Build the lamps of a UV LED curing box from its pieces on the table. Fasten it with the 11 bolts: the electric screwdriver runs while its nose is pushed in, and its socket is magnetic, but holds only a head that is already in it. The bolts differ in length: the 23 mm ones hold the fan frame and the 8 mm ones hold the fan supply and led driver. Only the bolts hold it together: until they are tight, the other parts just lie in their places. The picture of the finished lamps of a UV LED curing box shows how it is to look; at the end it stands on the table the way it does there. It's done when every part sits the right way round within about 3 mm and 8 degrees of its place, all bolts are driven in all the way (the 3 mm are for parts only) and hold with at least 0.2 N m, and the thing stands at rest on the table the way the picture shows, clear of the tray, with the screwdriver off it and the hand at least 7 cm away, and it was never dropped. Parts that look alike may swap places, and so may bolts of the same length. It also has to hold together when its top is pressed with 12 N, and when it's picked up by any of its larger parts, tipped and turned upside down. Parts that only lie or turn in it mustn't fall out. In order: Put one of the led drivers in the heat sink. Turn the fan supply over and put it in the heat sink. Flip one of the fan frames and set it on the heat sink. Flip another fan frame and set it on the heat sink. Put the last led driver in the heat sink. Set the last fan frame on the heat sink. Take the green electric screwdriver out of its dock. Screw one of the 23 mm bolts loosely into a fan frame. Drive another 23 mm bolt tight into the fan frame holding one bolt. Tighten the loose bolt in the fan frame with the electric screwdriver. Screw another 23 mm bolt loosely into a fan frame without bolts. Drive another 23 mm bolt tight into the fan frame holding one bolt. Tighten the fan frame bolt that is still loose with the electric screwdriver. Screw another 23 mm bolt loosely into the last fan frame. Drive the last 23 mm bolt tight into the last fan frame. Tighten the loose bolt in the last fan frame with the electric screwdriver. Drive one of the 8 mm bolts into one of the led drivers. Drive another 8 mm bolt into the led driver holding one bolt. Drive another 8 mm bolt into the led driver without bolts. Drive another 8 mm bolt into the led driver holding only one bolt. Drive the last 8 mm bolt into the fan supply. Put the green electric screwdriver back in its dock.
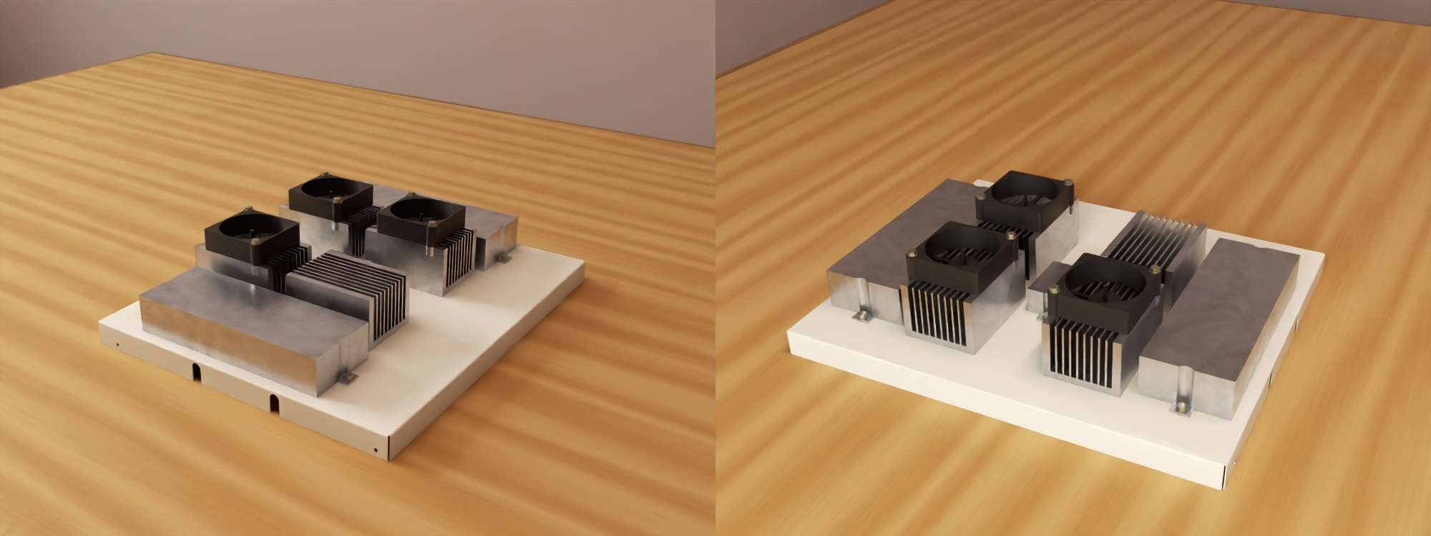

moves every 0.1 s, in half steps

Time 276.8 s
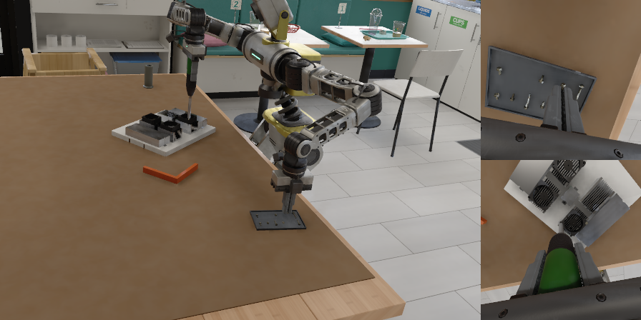C526 R471646701499600499462500592037e451603770 L556701575500600500596500526002e609622618

hold
hold
hold
hold
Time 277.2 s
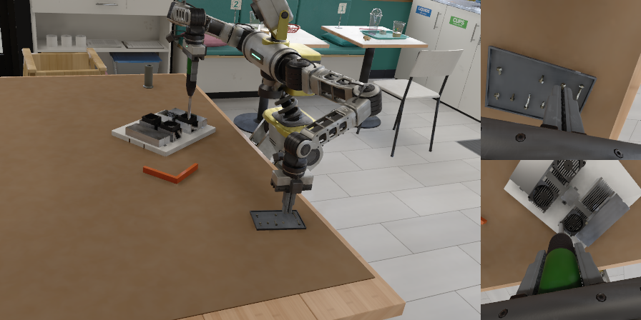C526 R471646701499600499462500592037e451603770 L556701575500600500596500526002e609622618

hold
hold
hold
hold
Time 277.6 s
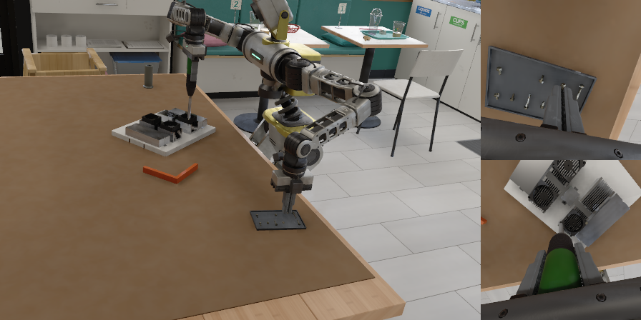C526 R471646701499600499462500592037e451603770 L556701575500600500596500526002e609622618

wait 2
R500498500
R500496500
R500494500
hold
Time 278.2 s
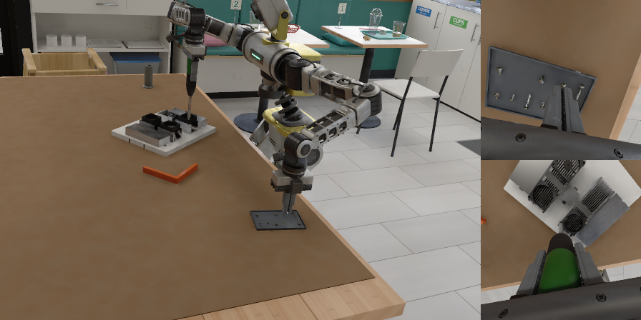C526 R471646701500600500461500592037e451603770 L556701575500600500596500526002e609622618

R500498500
R500502500
R500502500
hold
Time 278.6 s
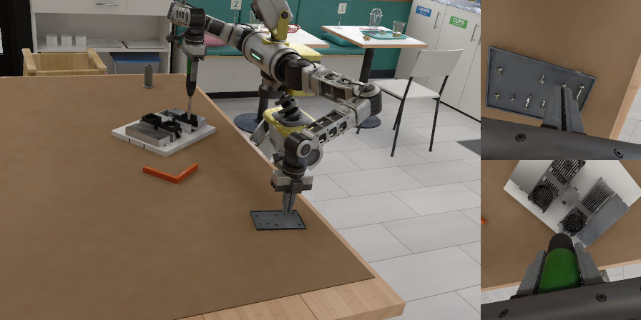C526 R471647701499600500462500592037e451603770 L556701575500600500596500526002e609622618

hold
hold
hold
hold
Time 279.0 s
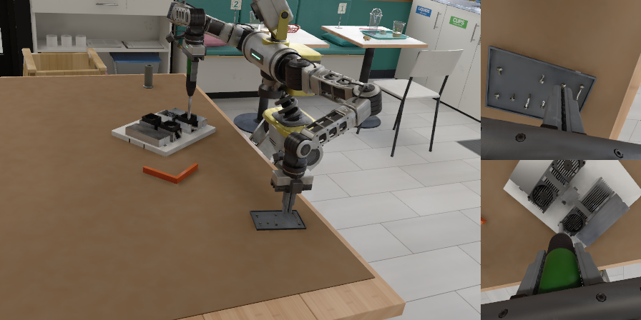C526 R471647701499600500462500592037e451603769 L556701575500600500596500526002e609622618

hold
hold
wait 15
R500500500 L495500504501500502500
R500502500 L487498516505500503500
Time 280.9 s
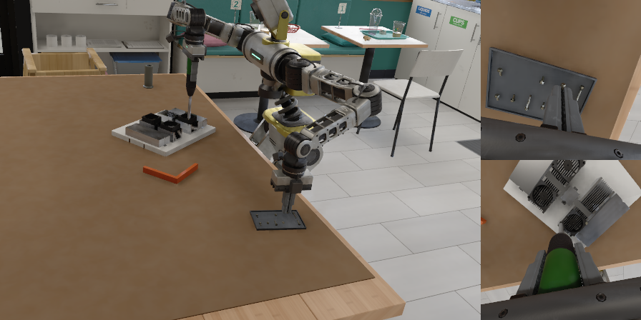C526 R471647701499600500462500592037e451603769 L555701576499600501596500526002e609622618

R502504499 L473494533512498505500
R502508499 L455490558523498509500e493510495
R500510500 L440488578532498512500
R500508500 L435486587536498514500
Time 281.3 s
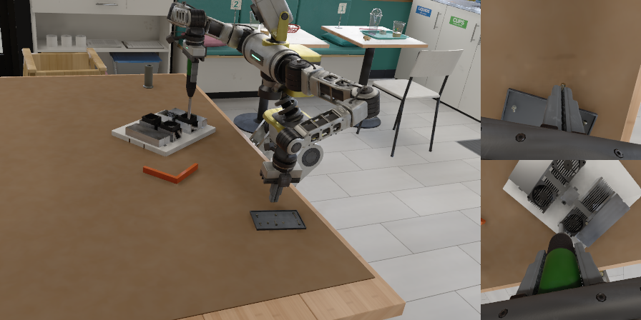C526 R471647701499600500462500592037e451604769 L545698590491598520596503528002e607624617

L432484590536496514500
L429484590537496513500
L429484590537498513500
L429484590539498514500
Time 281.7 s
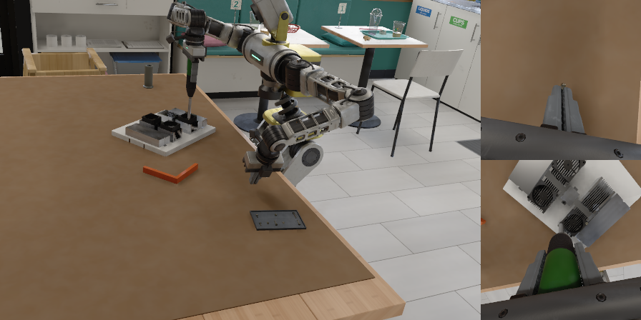C526 R471647701499600500462500592037e451604769 L529695610481587545595504531002e602625613

L429482590537496516500
L430480587536496514500
L430480587537498513500
L430480587537498513500
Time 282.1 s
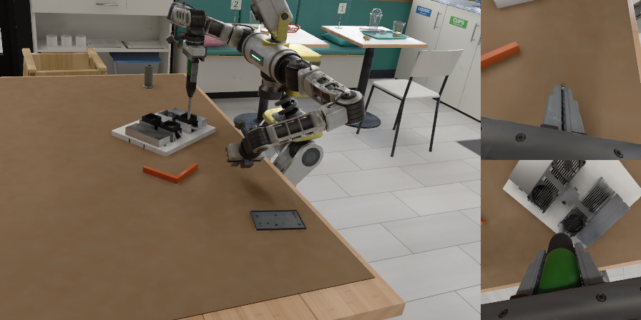C526 R471647701499600500462500592037e451604769 L513690630472569567594504534002e595627609

L431480586537498513500
R500506500 L431478586537498513500e446506480
L431478586537498513500
L431480586536498514500e436512484
